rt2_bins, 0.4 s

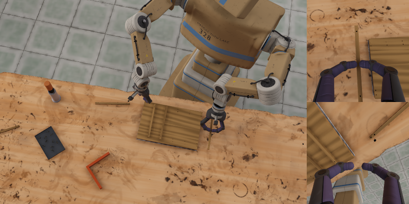R 475 -193 65, -3 1 -100, -24 -97 0, 16, tips 0 -17 130, 0 16 130. L 456 196 85, 47 17 -87, 34 -94 0, 4, tips 0 11 130, 0 -9 129. Base. Camera 1048 187 1742, -32 -18 -93, -53 85 2

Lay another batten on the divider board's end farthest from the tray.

0 128 128 128 128 128 128 221 128 128 128 128 128 128 128 128 128 128 128 128 255 128 128 128 128 128 128 135 87 131
